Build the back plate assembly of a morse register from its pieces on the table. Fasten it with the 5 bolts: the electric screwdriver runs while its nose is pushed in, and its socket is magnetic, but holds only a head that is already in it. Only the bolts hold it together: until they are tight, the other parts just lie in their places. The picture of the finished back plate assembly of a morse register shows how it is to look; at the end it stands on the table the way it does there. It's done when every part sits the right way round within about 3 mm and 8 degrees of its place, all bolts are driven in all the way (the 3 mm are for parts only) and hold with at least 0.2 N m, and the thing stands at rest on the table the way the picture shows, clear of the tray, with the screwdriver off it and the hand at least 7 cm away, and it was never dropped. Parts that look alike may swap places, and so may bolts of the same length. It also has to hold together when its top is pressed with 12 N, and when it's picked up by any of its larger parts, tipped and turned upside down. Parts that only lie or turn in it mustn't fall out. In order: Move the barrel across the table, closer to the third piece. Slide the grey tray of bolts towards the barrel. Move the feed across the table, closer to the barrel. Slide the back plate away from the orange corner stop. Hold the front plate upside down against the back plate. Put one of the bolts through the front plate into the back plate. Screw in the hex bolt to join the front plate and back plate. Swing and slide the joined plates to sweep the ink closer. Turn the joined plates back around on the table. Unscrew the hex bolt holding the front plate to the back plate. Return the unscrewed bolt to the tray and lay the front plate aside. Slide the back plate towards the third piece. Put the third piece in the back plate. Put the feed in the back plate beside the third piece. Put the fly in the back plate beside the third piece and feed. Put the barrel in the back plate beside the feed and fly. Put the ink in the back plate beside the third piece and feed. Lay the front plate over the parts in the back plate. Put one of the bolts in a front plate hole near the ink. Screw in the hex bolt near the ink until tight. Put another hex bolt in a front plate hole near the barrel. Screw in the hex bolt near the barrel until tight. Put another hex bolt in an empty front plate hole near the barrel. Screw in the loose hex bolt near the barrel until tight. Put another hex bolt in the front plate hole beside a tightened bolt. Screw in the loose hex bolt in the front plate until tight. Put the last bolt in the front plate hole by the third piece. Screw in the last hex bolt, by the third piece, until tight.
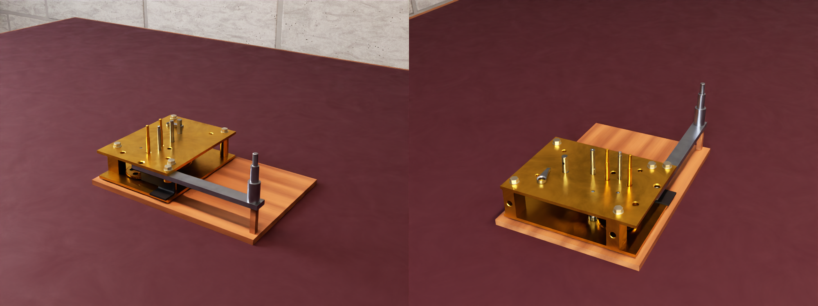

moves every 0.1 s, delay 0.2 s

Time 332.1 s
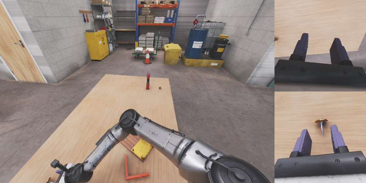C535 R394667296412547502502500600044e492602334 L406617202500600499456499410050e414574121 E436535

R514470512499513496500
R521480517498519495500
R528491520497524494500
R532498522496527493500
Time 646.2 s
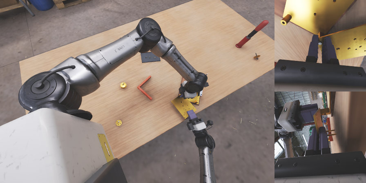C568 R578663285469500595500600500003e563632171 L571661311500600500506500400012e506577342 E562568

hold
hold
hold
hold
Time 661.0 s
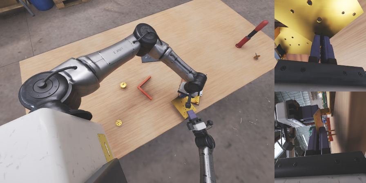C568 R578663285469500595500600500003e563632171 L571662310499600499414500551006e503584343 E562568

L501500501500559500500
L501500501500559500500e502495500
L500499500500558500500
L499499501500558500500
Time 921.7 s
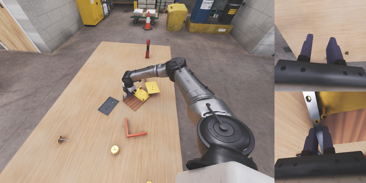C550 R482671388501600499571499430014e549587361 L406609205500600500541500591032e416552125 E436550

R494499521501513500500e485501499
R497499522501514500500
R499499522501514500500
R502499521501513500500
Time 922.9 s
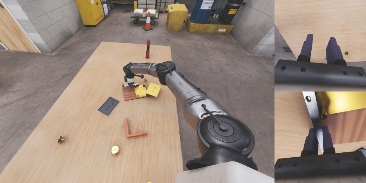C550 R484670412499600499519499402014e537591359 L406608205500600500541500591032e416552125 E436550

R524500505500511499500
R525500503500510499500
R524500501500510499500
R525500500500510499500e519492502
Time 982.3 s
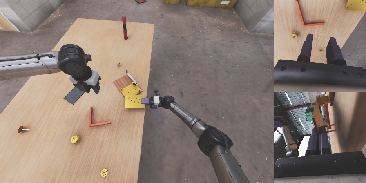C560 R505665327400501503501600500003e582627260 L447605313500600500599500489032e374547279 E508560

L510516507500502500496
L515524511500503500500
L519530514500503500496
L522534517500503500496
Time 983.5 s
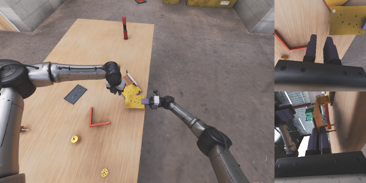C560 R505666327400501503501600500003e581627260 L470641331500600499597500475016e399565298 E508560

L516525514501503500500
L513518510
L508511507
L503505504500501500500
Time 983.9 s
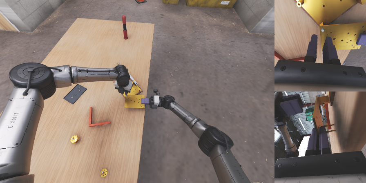C560 R505665327400501503501600500003e582626260 L478653337500600499596500471016e412572302 E508560

L500502501
hold
hold
hold
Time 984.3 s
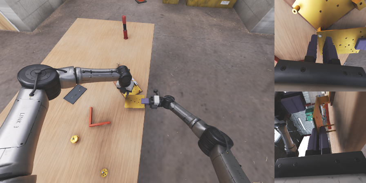C560 R505665327400501503501600500003e582626260 L479655339500600499595499470016e415575302 E508560

hold
hold
hold
hold
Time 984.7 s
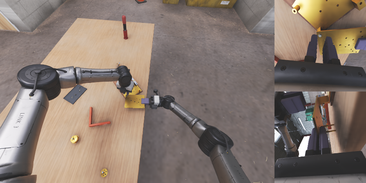C560 R505665327400501503501600500003e582626260 L479655339500600500595499470016e415575302 E508560

hold
hold
hold
hold
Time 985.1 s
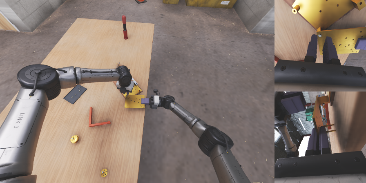C560 R505665327400501503501600500003e582626260 L479655339500600500595499470016e415575302 E508560

hold
hold
hold
hold
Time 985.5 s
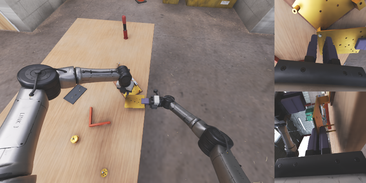C560 R505665327400501503501600500003e582626260 L479655339500600500595499470016e415575302 E508560

hold
hold
hold
hold
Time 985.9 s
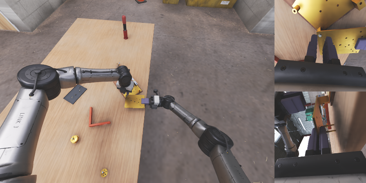C560 R505665327400501503501600500003e582626260 L479655339500600500595499470016e415575302 E508560

hold
hold
hold
hold
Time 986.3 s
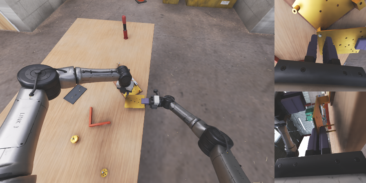C560 R505665327400501503501600500003e582626260 L479655339500600500595499470016e415575302 E508560

hold
hold
hold
hold
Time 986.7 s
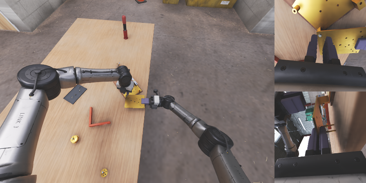C560 R505665327400501503501600500003e582626260 L479655339500600500595499470016e415575302 E508560

hold
hold
hold
hold
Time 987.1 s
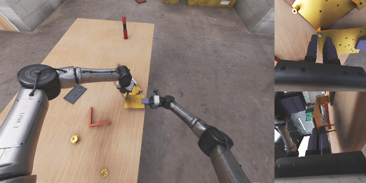C560 R505665327400501503501600500003e582626260 L479655339500600500595499470016e415575302 E508560

hold
hold
hold
hold
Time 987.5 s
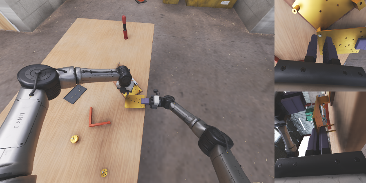C560 R505665327400501503501600500003e582626260 L479655339500600500595499470016e415575302 E508560

hold
hold
hold
hold
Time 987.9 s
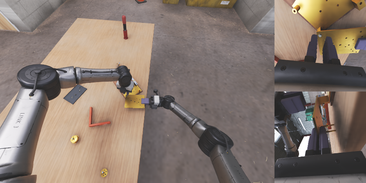C560 R505665327400501503501600500003e582626260 L479655339500600500595499470016e415575302 E508560

hold
hold
hold
hold
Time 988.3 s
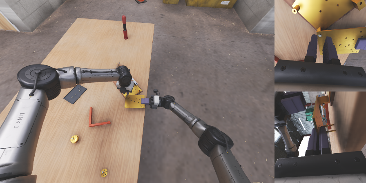C560 R505665327400501503501600500003e582626260 L479655339500600500595499470016e415575302 E508560

hold
hold
hold
hold
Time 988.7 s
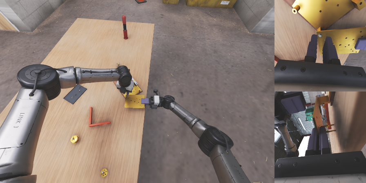C560 R505665327400501503501600500003e582626260 L479655339500600500595499470016e415575302 E508560

hold
hold
hold
hold
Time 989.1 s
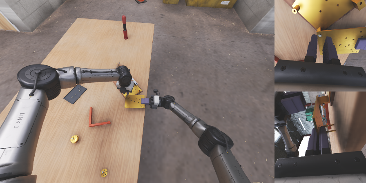C560 R505665327400501503501600500003e582626260 L479655339500600500595499470016e415575302 E508560

hold
hold
hold
hold
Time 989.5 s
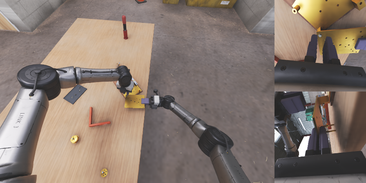C560 R505665327400501503501600500003e582626260 L479655339500600500595499470016e415575302 E508560

hold
hold
hold
hold
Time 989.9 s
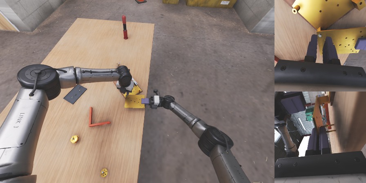C560 R505665327400501503501600500003e582626260 L479655339500600500595499470016e415575302 E508560

hold
hold
hold
hold
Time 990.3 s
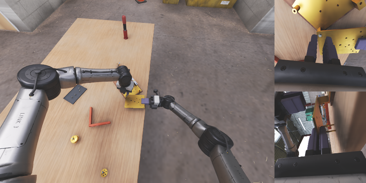C560 R505665327400501503501600500003e582626260 L479655339500600500595499470016e415575302 E508560

hold
hold
hold
hold
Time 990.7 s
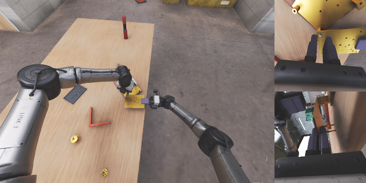C560 R505665327400501503501600500003e582626260 L479655339500600500595499470016e415575302 E508560

hold
hold
hold
hold
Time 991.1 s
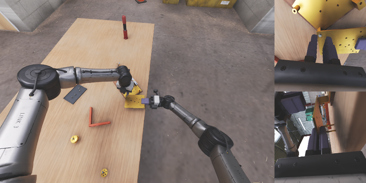C560 R505665327400501503501600500003e582626260 L479655339500600500595499470016e415575302 E508560

hold
hold
hold
hold
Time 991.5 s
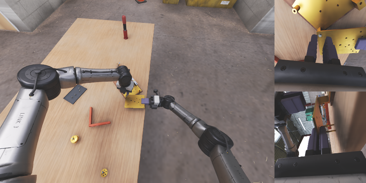C560 R505665327400501503501600500003e582626260 L479655339500600500595499470016e415575302 E508560

hold
hold
L500500500500500500503
L500504499500506500500
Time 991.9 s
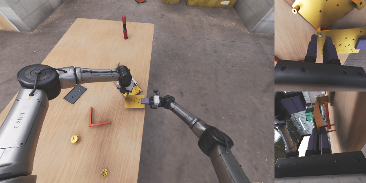C560 R505665327400501503501600500003e582626260 L479655339500600500595499470016e415575302 E508560

L499511497500517500500
L499516496500524500496e502506500
Re499497501 L498517496500524500500
L499514497500517500500
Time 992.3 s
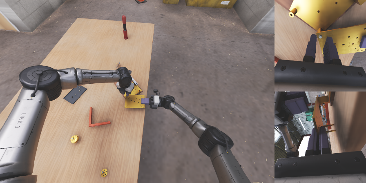C560 R505664327400501503501600500003e582626260 L479658338500600499589500455019e415576302 E508560

L500511498500508500505
L501508499
hold
hold
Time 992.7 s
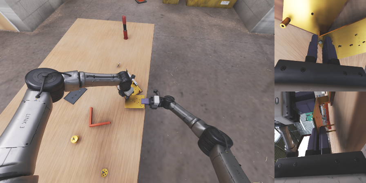C560 R505665327400500503500600500003e582626260 L479664337500600499578499437014e416579302 E508560

hold
hold
hold
hold
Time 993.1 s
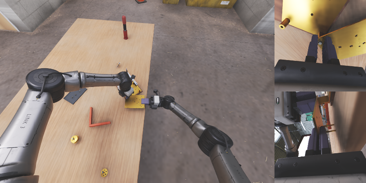C560 R505665327400500503500600500003e582626260 L479664337500600499578499437014e416579302 E508560

hold
hold
hold
hold
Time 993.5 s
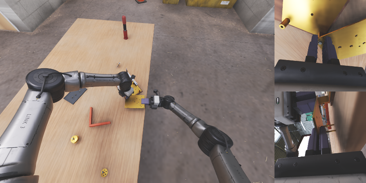C560 R505665327400500503500600500003e582626260 L479664337500600499578499438014e416579302 E508560

hold
hold
hold
hold
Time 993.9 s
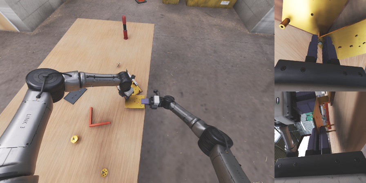C560 R505665327400500503500600500003e582626260 L479664337500600499578499438014e416579302 E508560

hold
hold
hold
hold
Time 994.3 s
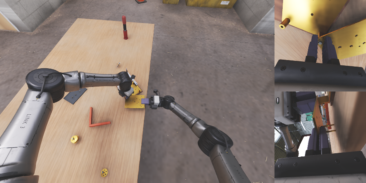C560 R505665327400500503500600500003e582626260 L479664337500600499578499438014e416579302 E508560

hold
hold
hold
hold
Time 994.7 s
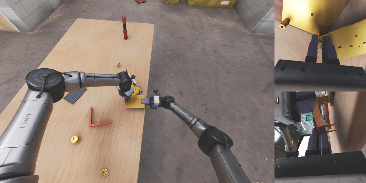C560 R505665327400500503500600500003e582626260 L479664337500600499578499438014e416579302 E508560

hold
hold
L500500500500500500486
hold
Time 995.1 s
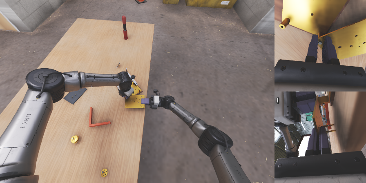C560 R505665327400500503500600500003e582626260 L479664337500600499578499438014e416579302 E508560

L500501500501489500500
L500501500501466500500
L500501500500449499500
L500501500500442499500e499502500
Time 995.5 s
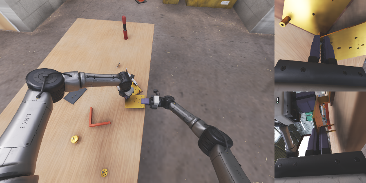C560 R505665327400500503500600500003e582626260 L479664337500600500585500448007e416579302 E508560

L500501499500441500500
L500501500500441500500
L500501500500441500500e500501500
L500500500500441500500
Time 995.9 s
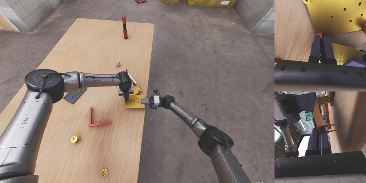C560 R505665327400500503500600500003e582626260 L479664337500600501595499530006e415580302 E508560

L501500500500441500500
L501501500500441500500e501502499
L501501500500441499500
L501501501500441499500e500501500
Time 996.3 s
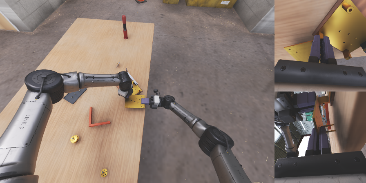C560 R505664327400500503500600501003e582626260 L479663336499600501538499592006e415580302 E508560

L501500501500441500500
L501500501500441500500
L501500501501441499500e499502499
L501500501501441499500
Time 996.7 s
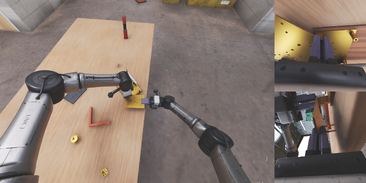C560 R505665327400500503500600501003e582626260 L479663336498600500454499589006e415581301 E508560

L501500501500441500500
L500500502500441500500e500502500
L500500502501441500500
L500500502501442500500
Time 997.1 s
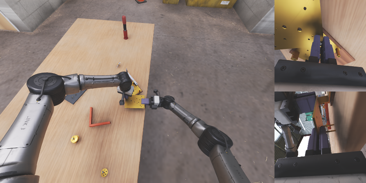C560 R505665327400500503500600501003e582626260 L480664336499600499402499522006e414583301 E508560

L500500502500441500500e499503499
L500500502500441500500
L500500502501441500500
L499500502501441500500e498502499
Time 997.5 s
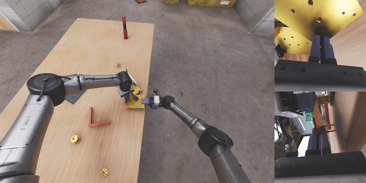C560 R505665327400500503500600501003e582626260 L480664337500600498420499439006e414584301 E508560

L499500502501452500514
L499500502500475500506
hold
hold
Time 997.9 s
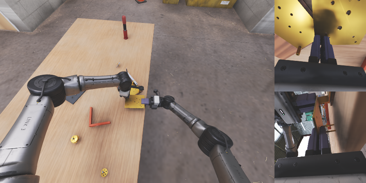C560 R505665327400500503500600501003e582626260 L480664337500600499483499401007e414586300 E508560

hold
hold
hold
hold
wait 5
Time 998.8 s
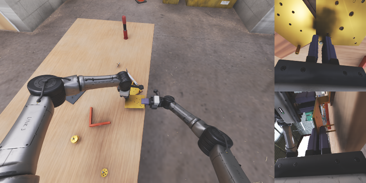C560 R505665327400500503500600501003e582626260 L479664338501600499484499401012e414586300 E508560

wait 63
L500500500500509500500
L500500499500531501500
L500500499501550500500e502495501
Re500500500 L501500500500557500500
L500500501500559500500
